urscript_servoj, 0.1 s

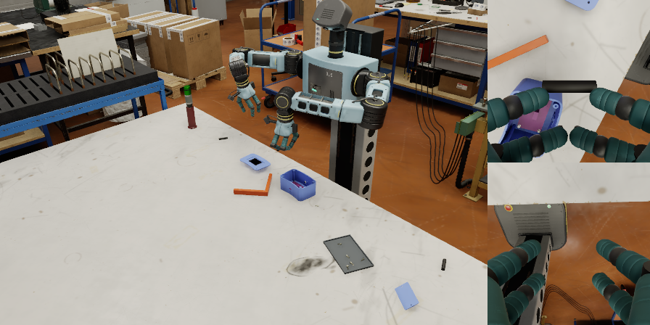R joints 90 67 -80 123 -72 106 -30, 341 -243 141, -26 1 -97, -2 -100 0, 50, tips 19 -33 131, 19 33 131, -19 32 131, -19 -33 131. L joints 91 40 -83 99 -85 96 -102, 468 132 128, -4 -5 -100, -95 -31 5, 30, tips 19 23 109, 19 -23 109, -19 -8 107, -19 9 107. Torso joints 574. Base. Camera 1436 1199 929, -50 -70 -51, -79 61 -6
servoj([1.5743, 1.1699, -1.3986, 2.1404, -1.2533, 1.8523, -0.5240]) # right
rq_move(141) # right
set_thumb([0.019, -0.033, 0.131]) # right
set_index([0.019, 0.033, 0.131]) # right
set_middle([-0.019, 0.032, 0.131]) # right
set_ring([-0.019, -0.033, 0.131]) # right
servoj([1.5892, 0.6943, -1.4534, 1.7366, -1.4771, 1.6712, -1.7717]) # left
rq_move(187) # left
set_thumb([0.019, 0.023, 0.109]) # left
set_index([0.019, -0.023, 0.109]) # left
set_middle([-0.019, -0.008, 0.107]) # left
set_ring([-0.019, 0.009, 0.107]) # left
set_torso([0.574])
set_base([0.000, 0.000, 0.0000])

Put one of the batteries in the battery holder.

servoj([1.5904, 0.5885, -1.4690, 1.6874, -1.4802, 1.6655, -1.4576]) # left
rq_move(221) # left
set_thumb([0.019, 0.021, 0.108]) # left
set_index([0.019, -0.018, 0.107]) # left
set_middle([-0.019, -0.009, 0.107]) # left
set_base([0.000, 0.000, 0.0001])
